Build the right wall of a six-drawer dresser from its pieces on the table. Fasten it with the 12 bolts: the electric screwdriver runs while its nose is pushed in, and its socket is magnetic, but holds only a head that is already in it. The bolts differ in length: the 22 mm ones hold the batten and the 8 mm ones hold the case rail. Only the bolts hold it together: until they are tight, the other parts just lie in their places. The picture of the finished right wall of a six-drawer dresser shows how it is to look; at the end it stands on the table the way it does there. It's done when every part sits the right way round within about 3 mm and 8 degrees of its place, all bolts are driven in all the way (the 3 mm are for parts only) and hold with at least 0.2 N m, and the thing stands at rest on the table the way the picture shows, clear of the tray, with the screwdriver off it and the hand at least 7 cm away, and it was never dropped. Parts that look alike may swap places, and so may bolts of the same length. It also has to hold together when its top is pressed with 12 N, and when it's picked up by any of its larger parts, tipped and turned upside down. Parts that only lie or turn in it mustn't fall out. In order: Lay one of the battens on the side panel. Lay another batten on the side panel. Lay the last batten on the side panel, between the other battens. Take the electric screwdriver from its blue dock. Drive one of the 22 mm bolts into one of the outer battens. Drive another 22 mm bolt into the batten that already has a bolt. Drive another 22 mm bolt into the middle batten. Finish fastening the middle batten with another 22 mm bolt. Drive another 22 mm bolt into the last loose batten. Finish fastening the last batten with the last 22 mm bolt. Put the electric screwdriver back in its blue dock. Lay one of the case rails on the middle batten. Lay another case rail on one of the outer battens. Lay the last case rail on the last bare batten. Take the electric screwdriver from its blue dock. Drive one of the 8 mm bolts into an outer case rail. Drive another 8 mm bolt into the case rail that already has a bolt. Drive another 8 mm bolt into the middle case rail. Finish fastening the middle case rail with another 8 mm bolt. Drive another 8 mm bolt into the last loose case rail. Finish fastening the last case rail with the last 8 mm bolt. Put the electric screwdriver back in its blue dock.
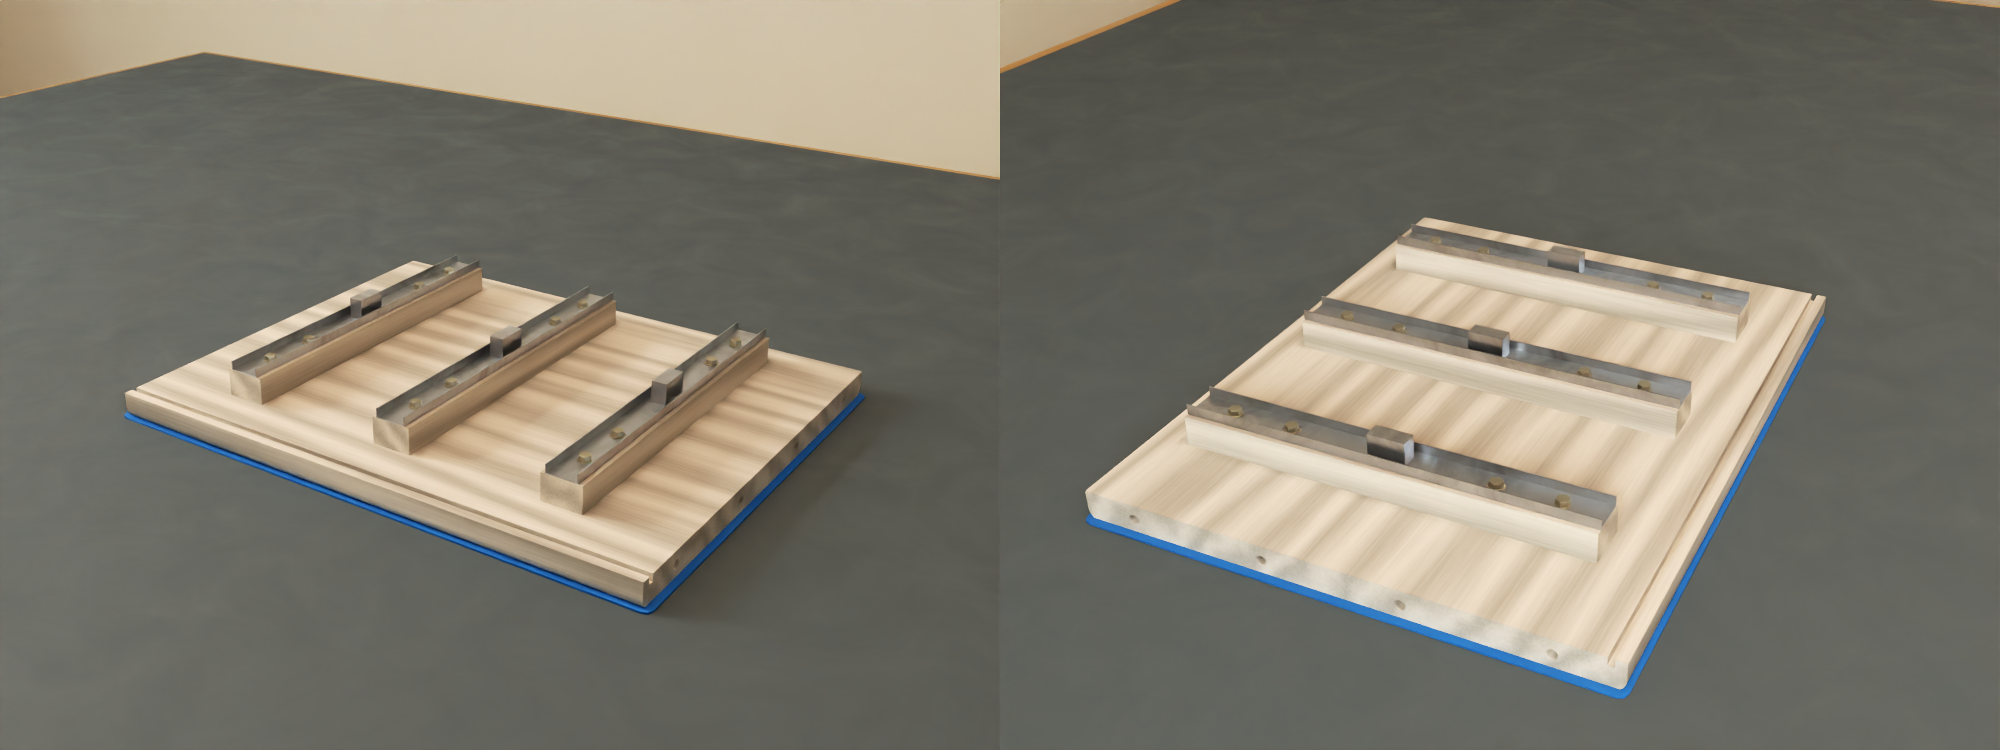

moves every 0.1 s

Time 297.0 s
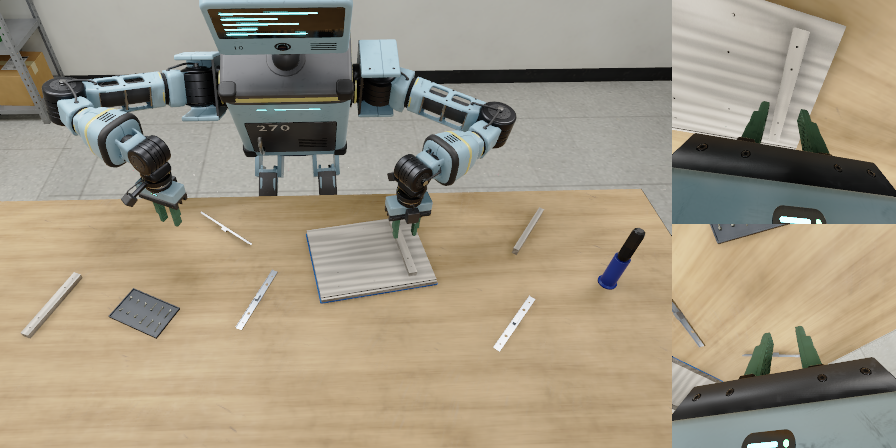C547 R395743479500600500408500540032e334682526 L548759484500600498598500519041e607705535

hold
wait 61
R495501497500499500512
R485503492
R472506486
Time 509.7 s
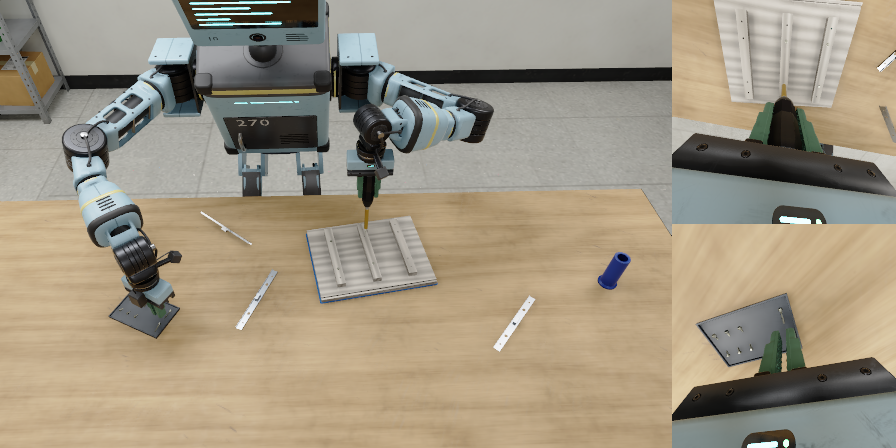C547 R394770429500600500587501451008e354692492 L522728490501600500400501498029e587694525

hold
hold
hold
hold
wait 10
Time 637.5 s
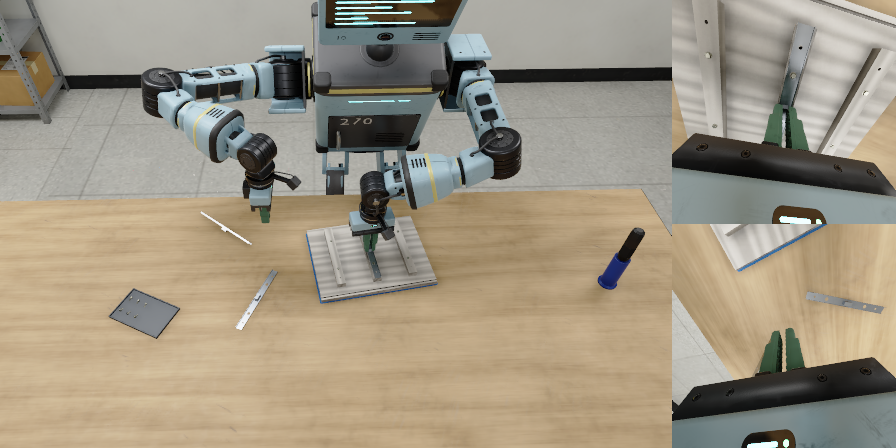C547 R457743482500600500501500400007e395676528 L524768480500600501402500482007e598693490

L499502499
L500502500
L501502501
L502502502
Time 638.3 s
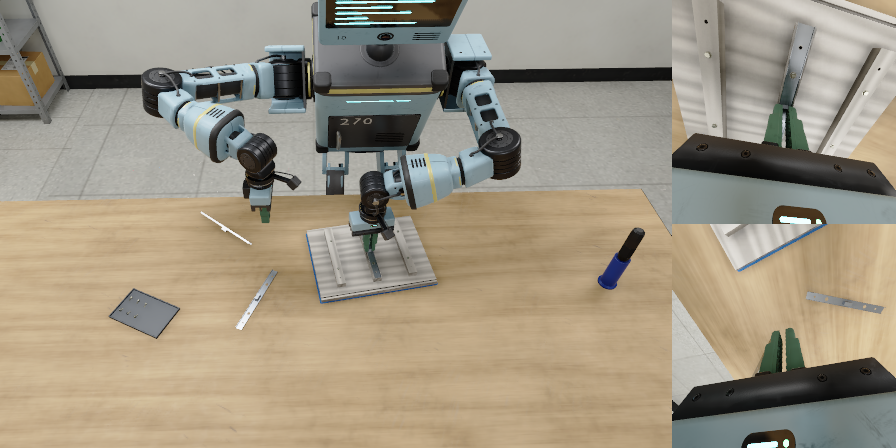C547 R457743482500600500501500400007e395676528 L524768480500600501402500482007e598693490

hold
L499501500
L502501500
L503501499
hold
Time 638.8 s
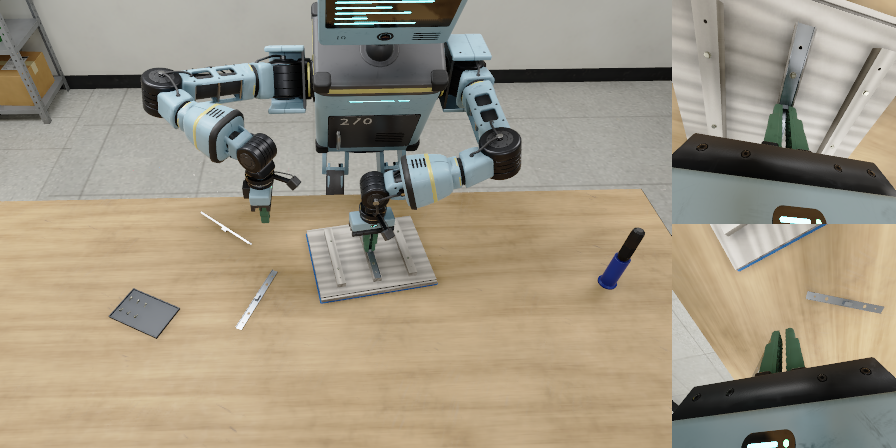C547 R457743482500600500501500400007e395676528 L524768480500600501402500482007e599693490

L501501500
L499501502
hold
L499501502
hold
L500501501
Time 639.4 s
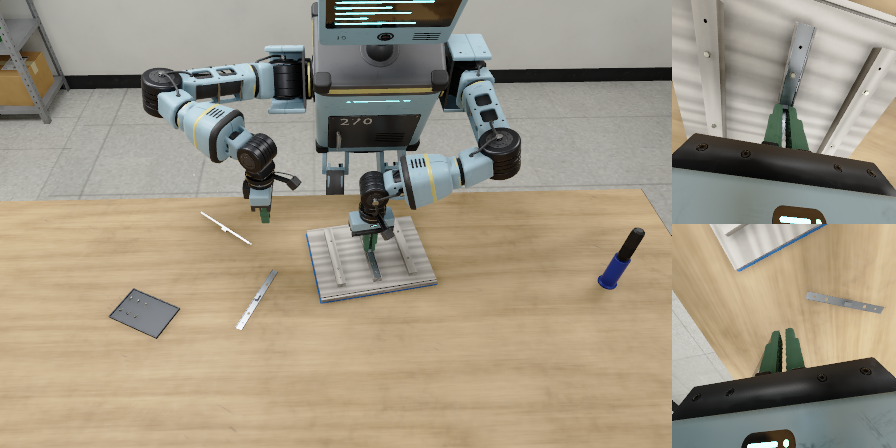C547 R457743482500600500501500400007e395676528 L524768480500600501402500482007e598693490

L500501500
hold
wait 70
L500501500500500500515
L500501500500500500513
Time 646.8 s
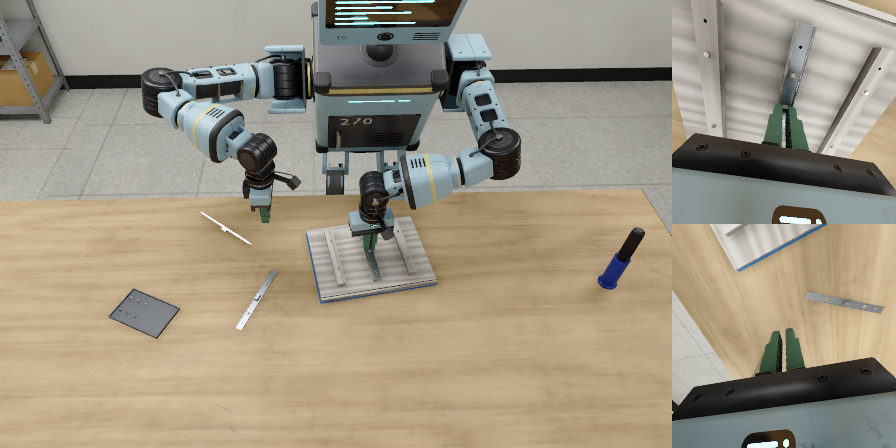C547 R457743482500600500501500400007e395676528 L524768480500600501402500482007e598693490

hold
hold
R500500499500499500527
R500503493500493500500
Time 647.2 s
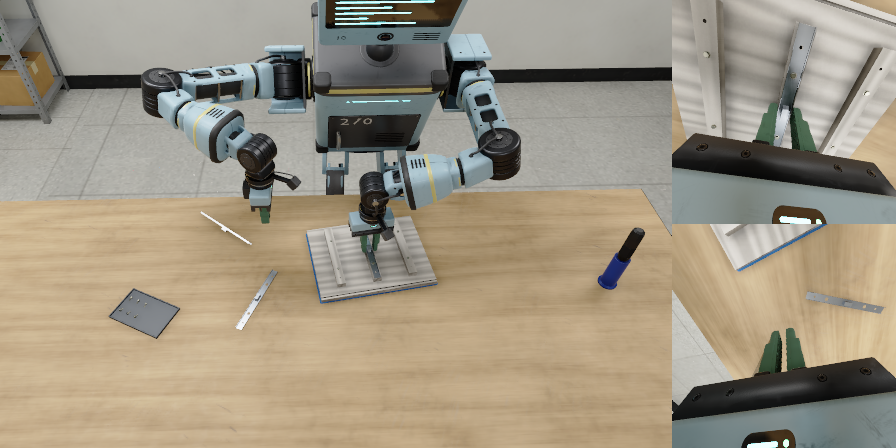C547 R457743481500600500502500400015e395676528 L524768480500600501402500482020e598694490

R499508483500485500500 L500499500
R498514472500476500500e510499483 L500491500
R497517463500469500500 L500481500
R495520458500466500500 L506471500
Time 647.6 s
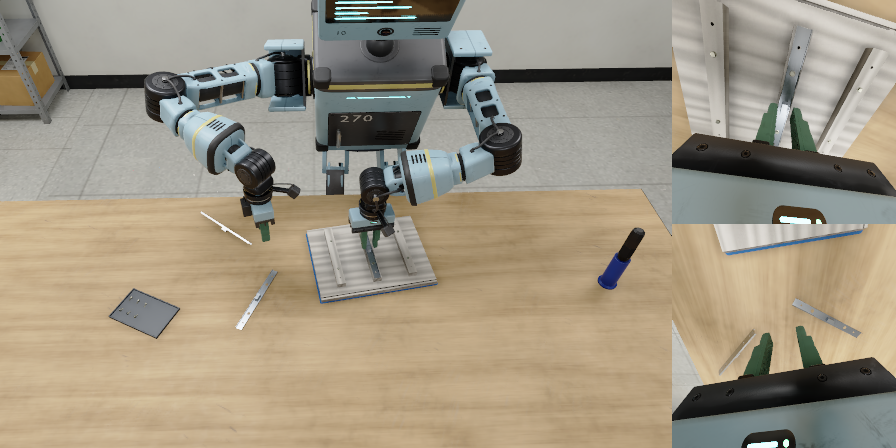C547 R456747470500600500534500406034e399676521 L524764480500600500402500482020e598690490

R492523458500464500500 L516468501
R492521457499464500500 L530470501
R493523459499465500500 L543483504
R495522464499468500500e518509480 L551491504
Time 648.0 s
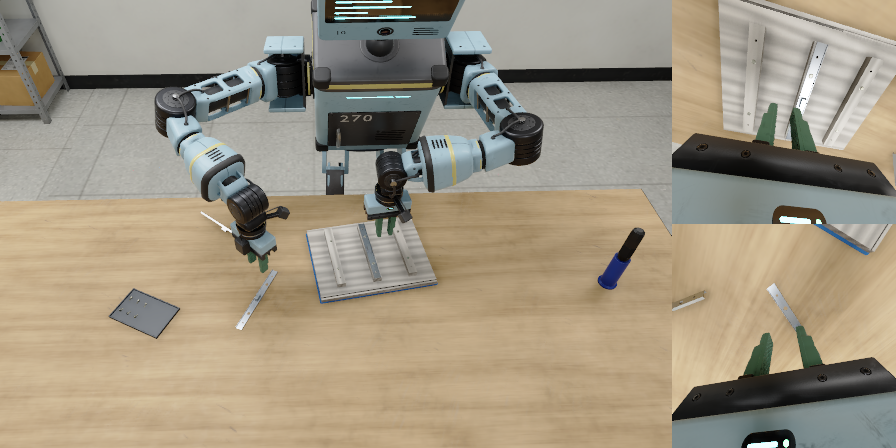C547 R453758453500600501577501436034e406681511 L536753481500600501402500482020e611684493

R495519471499473500500 L553494503e549492516
R496515482499482501500 L552494504
R498514492500491500500 L552490505
R500509497 L552490506
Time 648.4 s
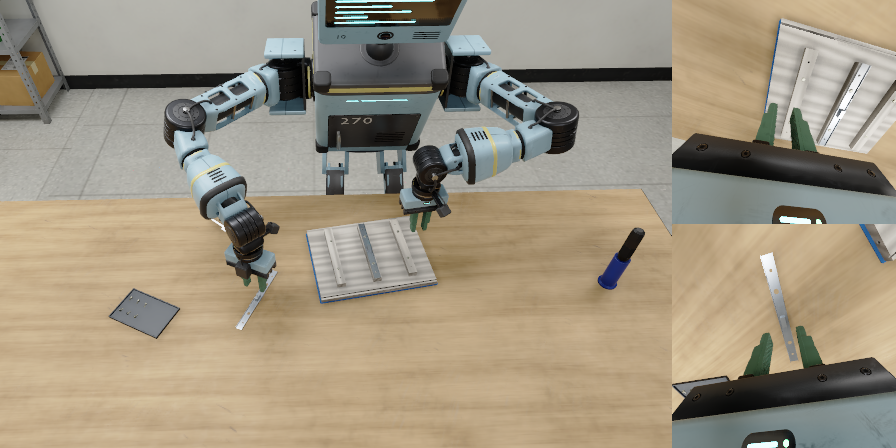C547 R451765445500600501592500460034e411685506 L558750482500600500402500482020e633681501

L551492507e543495530
L551491507500500499500
R499499499499500500500 L552490506
L551493505
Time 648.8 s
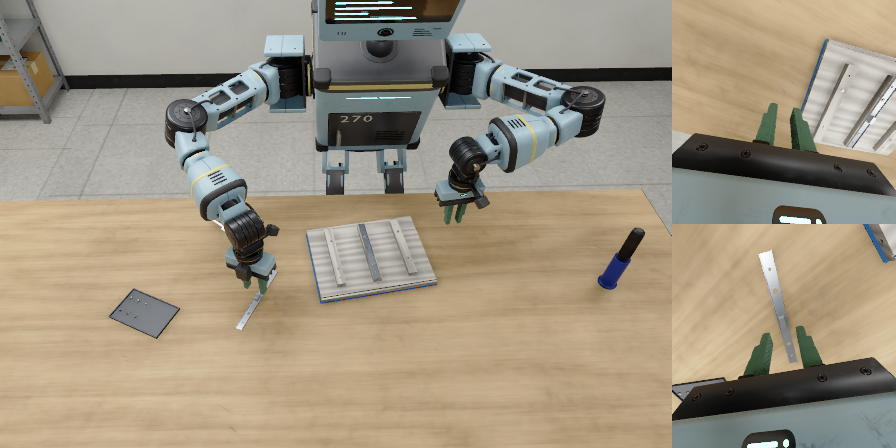C547 R451766445500600501592500461034e412685506 L581746485500600500402500482020e651680516

R500500500 L550493503
L546494502
R500500500 L540494502
L530494502
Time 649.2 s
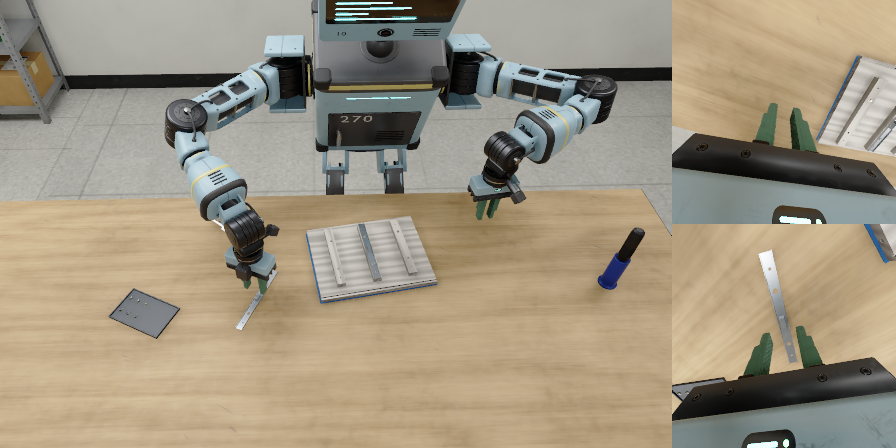C547 R451766445500600500592500461034e411685506 L600743486500600500402500482020e663682531

L521496502
L512498501
hold
L500499500
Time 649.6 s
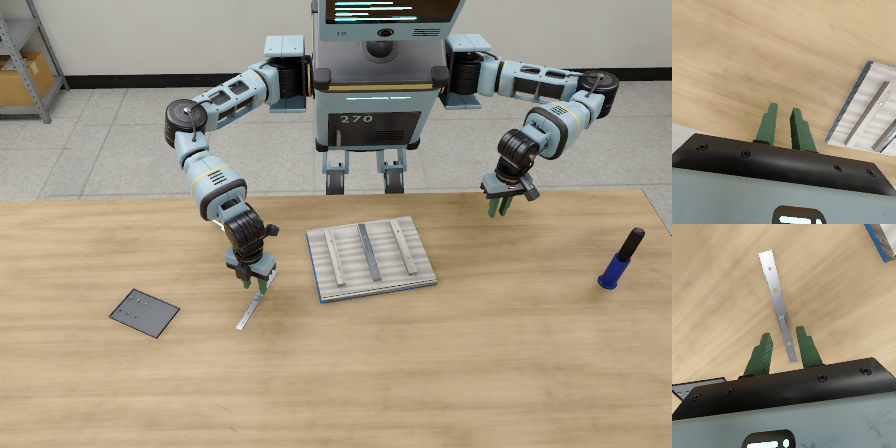C547 R451766444500600500592500461034e411685506 L606742487500600501402500482020e666683536

hold
L500500500500501500500
hold
hold
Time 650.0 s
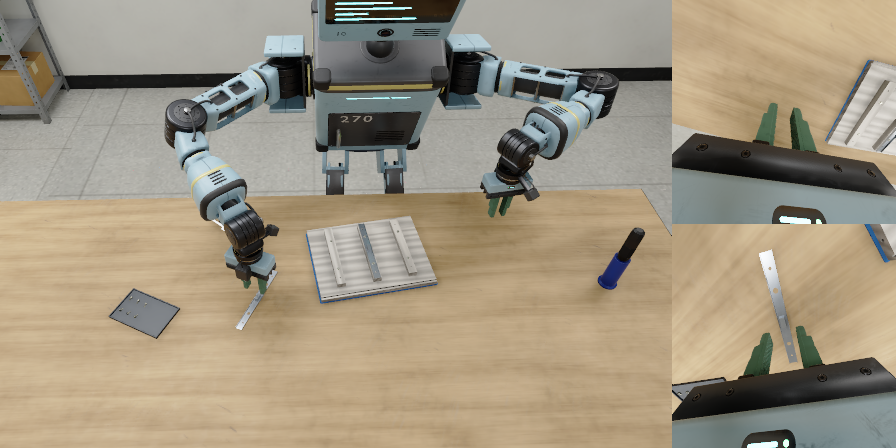C547 R451766444500600500592500461034e411685506 L606742487500600501402500483020e666683536

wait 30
R500503500500500500479
R500513501
R500521501
R500521501
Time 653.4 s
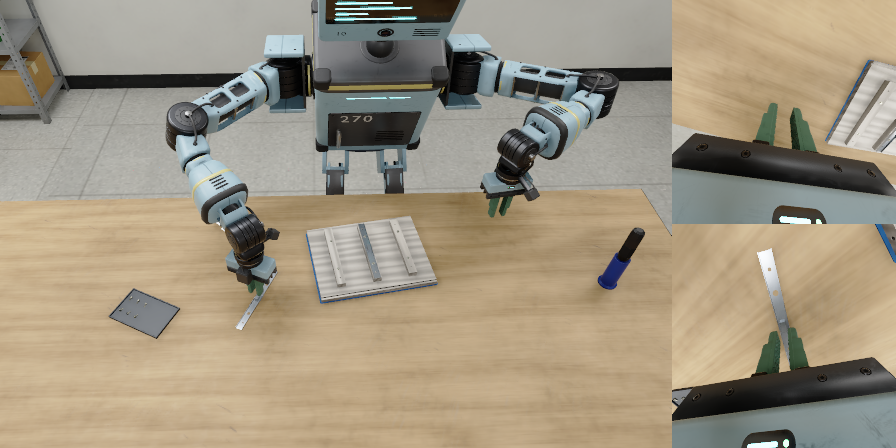C547 R451771445500600500592500461013e412687505 L606742487500600501402500483020e666683536

R501516502
R501513502
R501510501
R500506501
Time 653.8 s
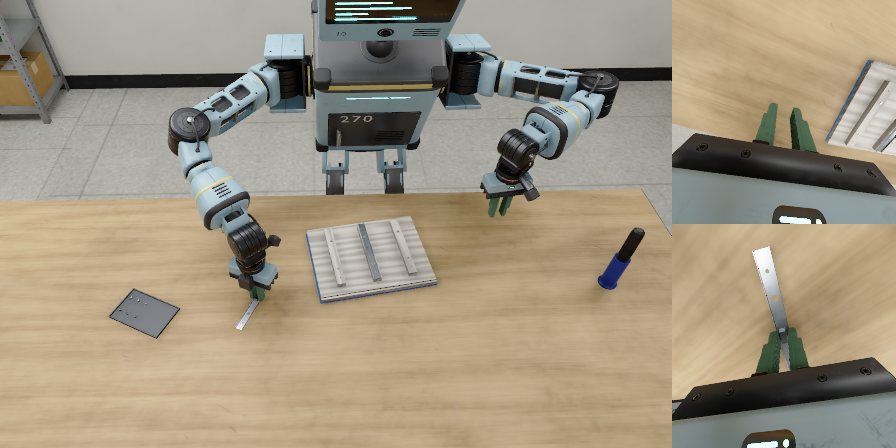C547 R452777445500600500592500461013e413690505 L606742487500600501402500483020e666683536

hold
hold
R500501500500500500487
hold
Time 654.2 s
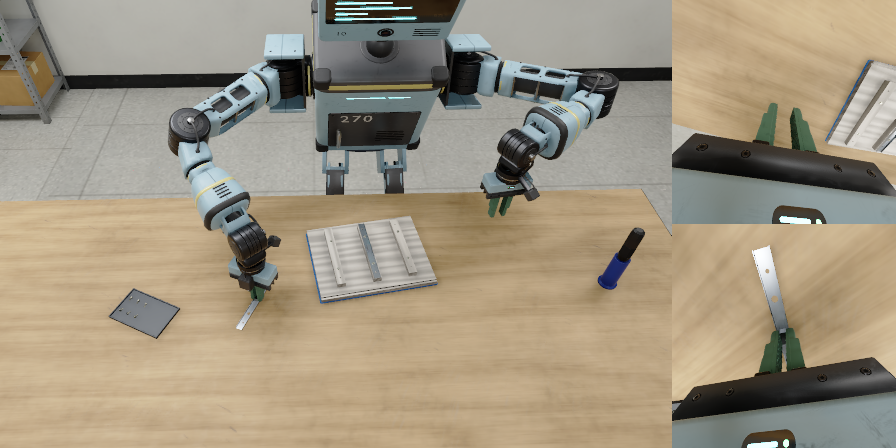C547 R452777445500600500592500461007e413690505 L606742487500600501402500483020e666683536

hold
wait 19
R500493500
R499482501
R505470503500498500500
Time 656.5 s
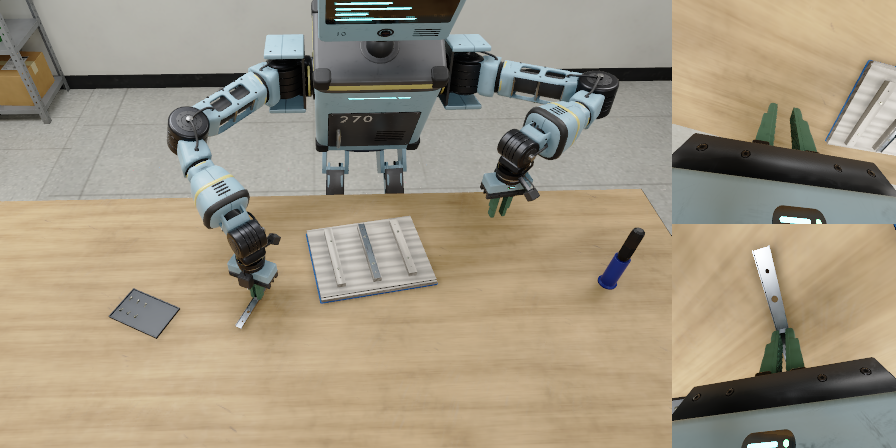C547 R451774445500600500592500461007e412689505 L606742487500600501402500483020e666683536

R514465508501495500500
R524465515501491500500e500480502
R531471522500488500500 Le500500500
R536478525500486500500
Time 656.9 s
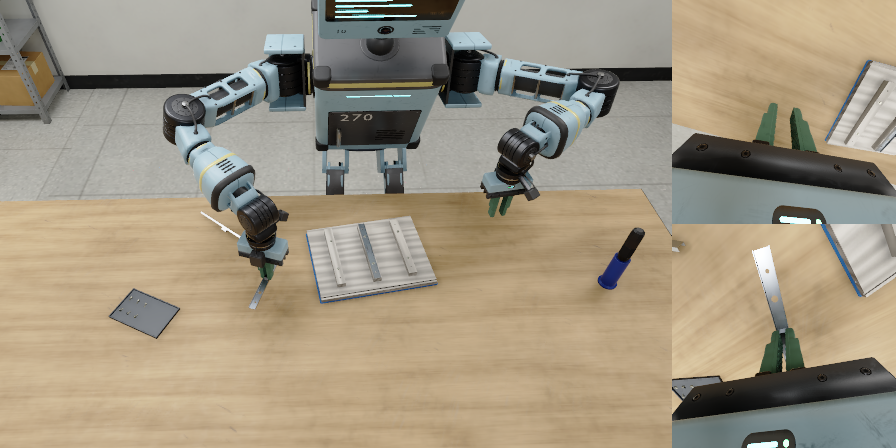C547 R461759451500600500596500472007e411681507 L606741487500600500402500483020e666682536

R538486527501486500500
R540488526500485500500e511490492
R540495527500484500500
R541502526500484500500
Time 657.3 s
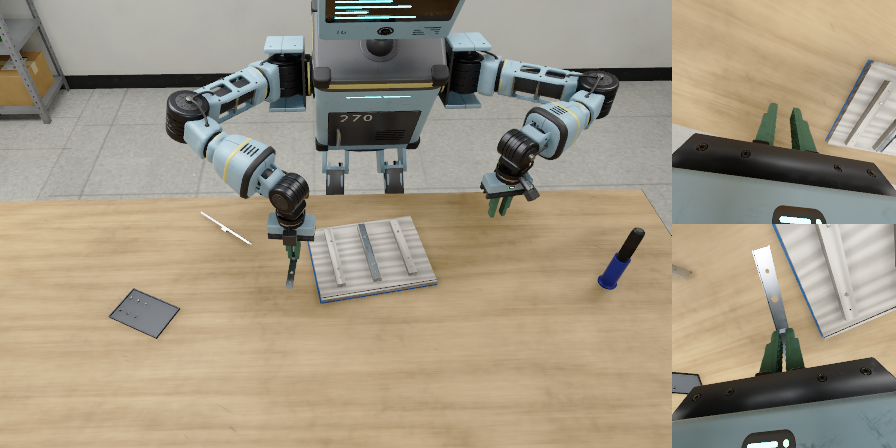C547 R477754463499600500600501495007e415678504 L606742487500600501402500483020e666683536

R541508524501485500500
R537512523501487500500e522502485
R530513520500489500500
R521515515500492499500
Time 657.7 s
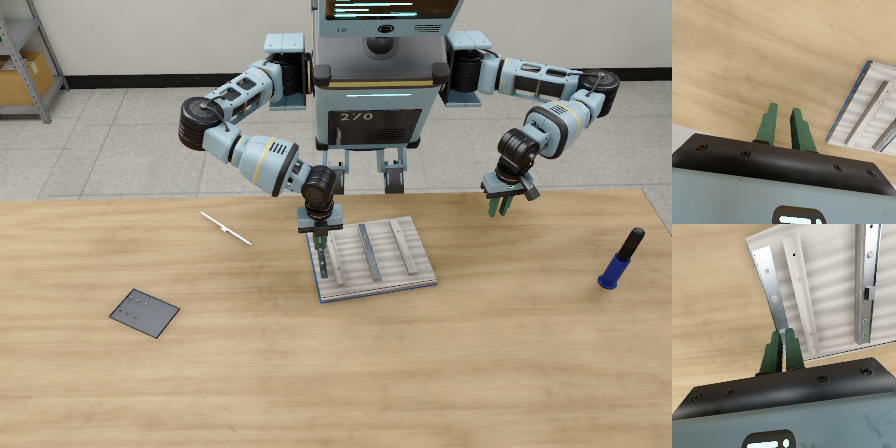C547 R493759473499600500599501515007e424678498 L606741487500600500402500483020e666682536

R511516509500495499500
R504509502
R501504500500500500500
hold
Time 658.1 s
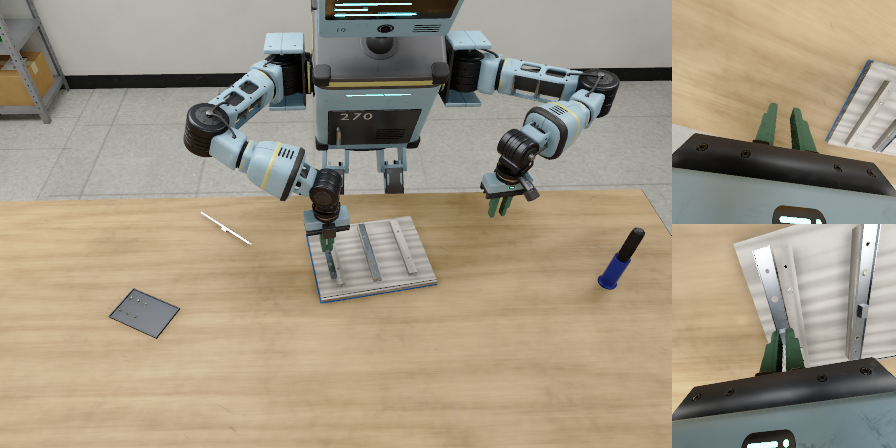C547 R496763475500600500598500519007e426681496 L606742487500600501402500483020e666682536

hold
hold
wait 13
R502501501
R508506503
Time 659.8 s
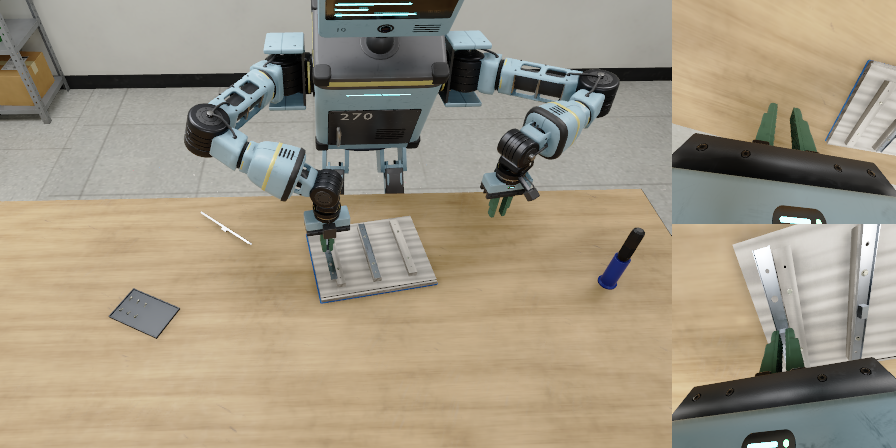C547 R496764475499600500598501519007e426681496 L606742487500600501402500483020e666682536

R513511504
R511512503
R507510501
R503506500
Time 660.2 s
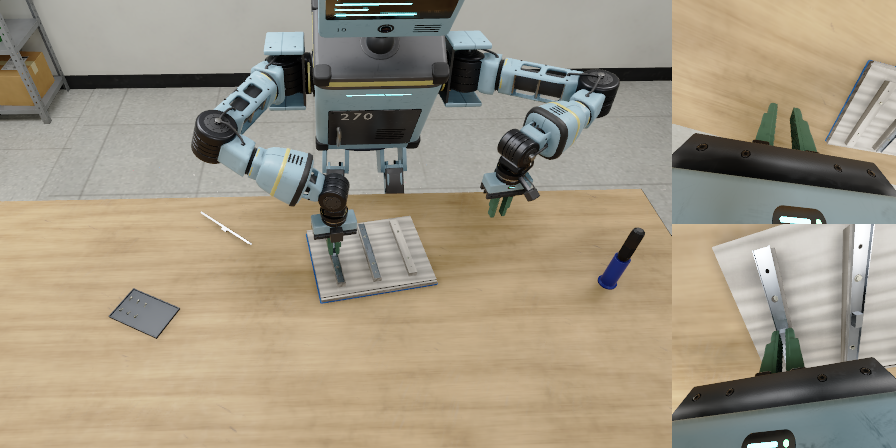C547 R500768477499600500598501519007e430684494 L606742487500600501402500483020e666682536

R501503500
R500502500
R500502500
R499501500
